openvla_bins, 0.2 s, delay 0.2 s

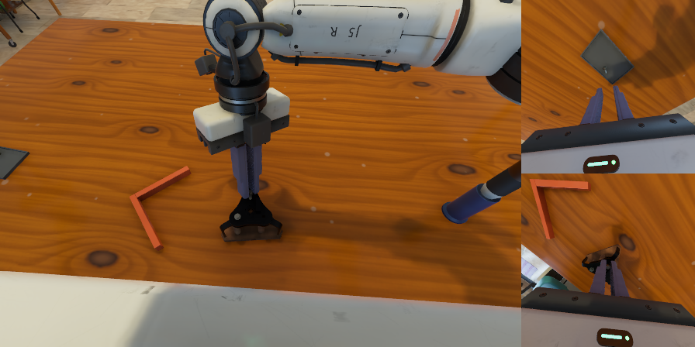R -22 26 429, 1 73 68, 84 -38 39, 11. L -659 -98 528, -7 31 95, -76 60 -25, 26. Base. Head 4 57. Camera 453, 0 -55 -84

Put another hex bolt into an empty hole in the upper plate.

128 127 128 128 128 128 0 128 128 128 128 128 128 51 128 128 128 128 128
